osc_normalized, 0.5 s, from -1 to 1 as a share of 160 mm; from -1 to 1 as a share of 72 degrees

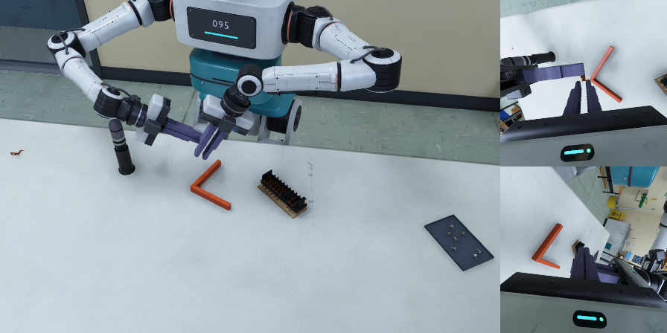R 383 30 135, -32 81 -50, -30 41 86, 1. L 423 47 125, 20 -46 -87, -35 80 -50, 12. Base. Camera 1229 467 961, -67 -24 -70, -33 94 0

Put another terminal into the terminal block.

[0.000, 0.000, 0.000, 0.000, 0.000, 0.000, 1.00, 0.002, -0.003, 0.002, 0.000, 0.000, -0.007, 1.00, 0.000, 0.000, 0.000]
